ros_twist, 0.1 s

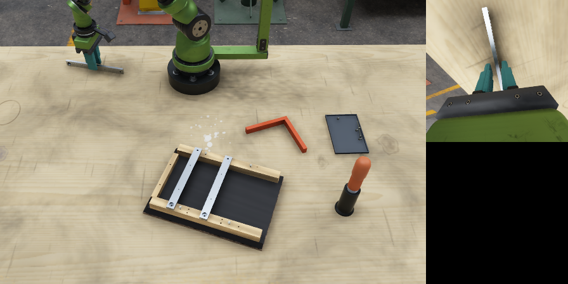R -44 -329 25, 0 0 -100, 97 -24 0, 22. Camera 1101 52 983, -64 1 -77, 1 100 0

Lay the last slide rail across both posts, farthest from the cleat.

twist: {linear: {x: 0.000, y: 0.000, z: 0.000}, angular: {x: 0.00, y: 0.00, z: 0.00}}
gripper: {position: 0.000}
